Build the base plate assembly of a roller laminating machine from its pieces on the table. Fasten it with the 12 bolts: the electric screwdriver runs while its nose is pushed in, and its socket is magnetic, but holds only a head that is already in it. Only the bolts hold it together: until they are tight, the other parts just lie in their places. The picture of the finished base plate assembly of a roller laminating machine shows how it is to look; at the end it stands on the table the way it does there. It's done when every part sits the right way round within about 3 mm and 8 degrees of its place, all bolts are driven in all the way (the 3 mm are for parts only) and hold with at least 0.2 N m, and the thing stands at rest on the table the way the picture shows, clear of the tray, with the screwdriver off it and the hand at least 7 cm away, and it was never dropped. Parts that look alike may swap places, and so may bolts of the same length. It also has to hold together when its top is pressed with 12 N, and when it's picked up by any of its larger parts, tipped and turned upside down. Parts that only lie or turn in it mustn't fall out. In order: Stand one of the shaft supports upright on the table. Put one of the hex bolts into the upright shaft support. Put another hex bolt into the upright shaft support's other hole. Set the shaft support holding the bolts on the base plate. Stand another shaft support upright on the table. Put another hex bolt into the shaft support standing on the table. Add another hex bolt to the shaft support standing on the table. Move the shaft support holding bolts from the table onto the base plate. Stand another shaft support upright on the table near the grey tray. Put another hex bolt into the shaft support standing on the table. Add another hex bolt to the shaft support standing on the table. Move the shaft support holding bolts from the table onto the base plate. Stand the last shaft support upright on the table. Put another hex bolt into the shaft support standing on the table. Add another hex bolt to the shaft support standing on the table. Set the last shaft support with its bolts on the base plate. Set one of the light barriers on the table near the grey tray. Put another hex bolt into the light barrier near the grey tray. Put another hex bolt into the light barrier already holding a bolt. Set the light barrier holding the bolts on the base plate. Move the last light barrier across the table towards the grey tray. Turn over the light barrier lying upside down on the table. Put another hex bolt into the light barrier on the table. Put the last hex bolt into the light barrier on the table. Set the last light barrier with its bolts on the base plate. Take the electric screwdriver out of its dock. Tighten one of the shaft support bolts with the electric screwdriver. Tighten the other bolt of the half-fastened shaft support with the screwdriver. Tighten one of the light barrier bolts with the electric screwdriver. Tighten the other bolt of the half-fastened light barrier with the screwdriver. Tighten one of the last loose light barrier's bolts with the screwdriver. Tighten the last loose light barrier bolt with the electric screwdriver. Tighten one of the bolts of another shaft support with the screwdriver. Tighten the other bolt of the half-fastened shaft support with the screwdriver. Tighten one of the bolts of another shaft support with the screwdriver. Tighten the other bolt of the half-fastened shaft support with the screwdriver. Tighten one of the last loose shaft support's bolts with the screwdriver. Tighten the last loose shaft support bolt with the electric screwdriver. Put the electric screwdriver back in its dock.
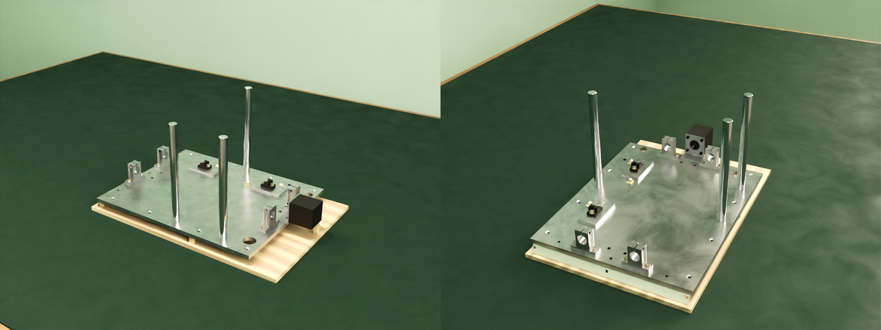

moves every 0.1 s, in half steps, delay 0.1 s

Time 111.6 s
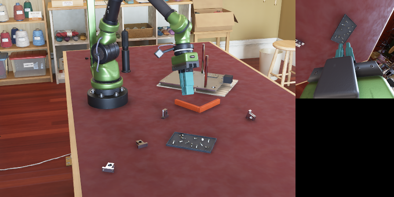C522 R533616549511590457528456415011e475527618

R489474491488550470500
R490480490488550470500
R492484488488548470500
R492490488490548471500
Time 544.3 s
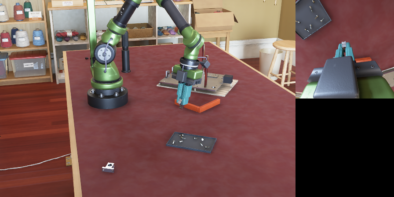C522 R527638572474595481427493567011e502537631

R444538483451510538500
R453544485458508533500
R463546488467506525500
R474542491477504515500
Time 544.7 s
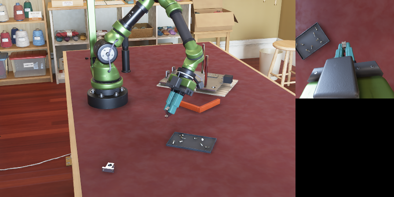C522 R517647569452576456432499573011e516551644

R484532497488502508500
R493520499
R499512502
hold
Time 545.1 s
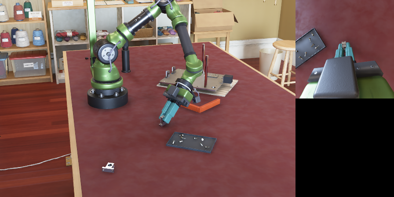C522 R514652569449572453433500574011e520557646

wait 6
R500500500500500500514
hold
hold
hold
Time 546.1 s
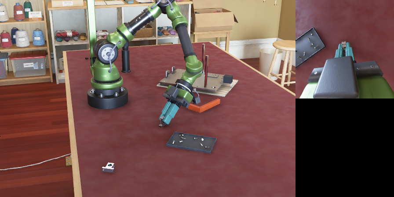C522 R514652569448572453433500574025e520557646

hold
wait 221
R500498500
R502494501
R503488503
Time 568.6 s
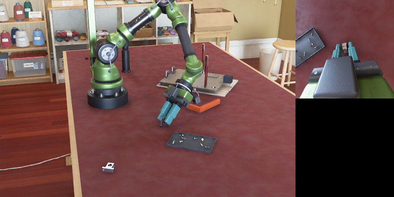C522 R514652569448572453433500574025e520557646

R506480505
R510470503499498502486
R513462493497492503500
R517456475496482505500
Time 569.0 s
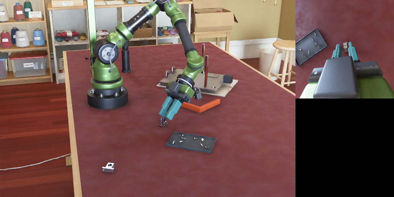C522 R516646569449571451431500572025e517554648

R527452455494468508500
R533452437491458511500
R540454422490448512500
R547456417489442514500
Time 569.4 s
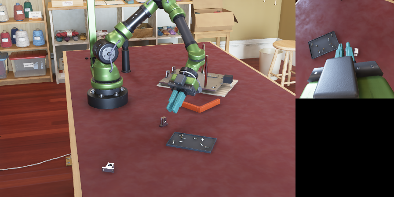C522 R525635554464563432410497544011e515552648

R552462421489438517500
R555470429492438519500
R557476436494438521500
R559478440494438521500
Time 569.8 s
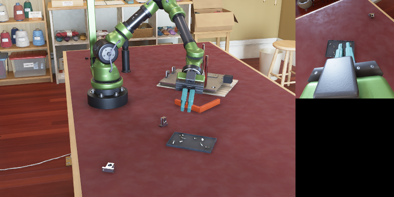C522 R537628539490556418401484501011e516553646

R561484447495436522500
R561488457498436522500
R559494466501438521500
R554498475502438523500
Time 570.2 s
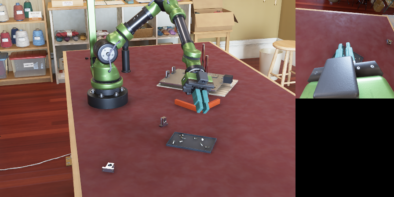C522 R549626531519556420415469458011e518554641

R551500482505438522500
R546504488506438521500e492484450
R538510498509440520500
R529516506511440522500e486484445
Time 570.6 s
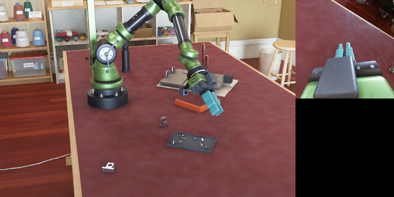C522 R557628529540564434443461428011e517550630

R521520512514440521500
R508524519518442522500
R492526522521444522500
R476532527525444523500
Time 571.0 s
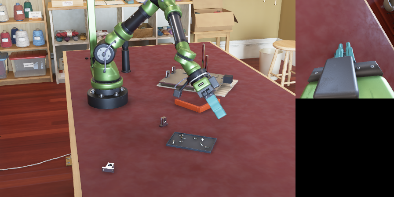C522 R559632532550578463485466407011e514548618

R460538530529446524500
R449544531529452524500
R443548529528456523500
R446548525528464520500
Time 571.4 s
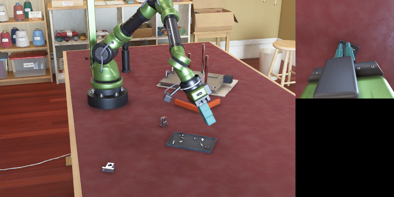C522 R547643539541591502528490405011e513551606

R458540517521474515500
R471530510514482509500
R485520506
R495510503502498501500
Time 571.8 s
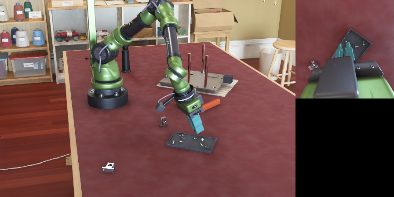C522 R542648541535593514539500408011e513555599

hold
R500500500
Re506506502
hold
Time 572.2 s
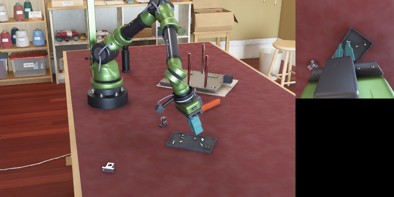C522 R542649541535593514539500408011e513556599

hold
hold
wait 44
R500500500501500496500
R500502500506500487500
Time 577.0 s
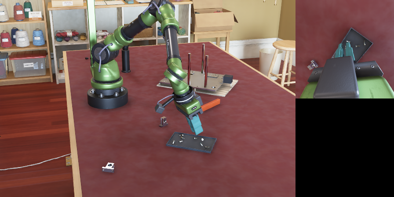C522 R542649541536592515539500408011e514556599

R500504500512500476500
R498506499515500466500
R498506499517498460500
R498506499518498456500
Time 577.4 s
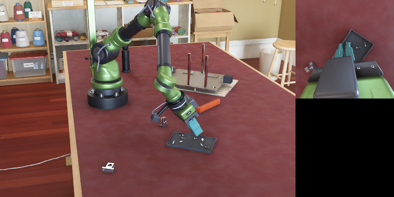C522 R542650541558577526539501408011e507557589

R498506499516500461500e477528445
R496508499512500469500e492534462
R497510500508500481500
R498512499e506520489
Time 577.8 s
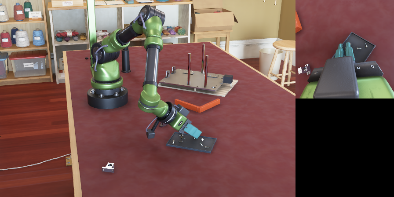C522 R542652541572562531539500408011e504563580

R500510500
R500506500e513512503
hold
R500502500500500500497
